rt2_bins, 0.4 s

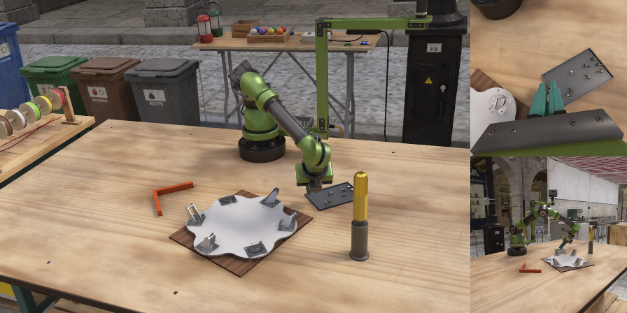R 285 260 58, -56 -23 -80, -38 93 0, 8. Camera 1437 589 783, -80 -39 -45, -39 92 -10

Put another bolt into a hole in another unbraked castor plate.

0 153 124 146 150 67 58 239
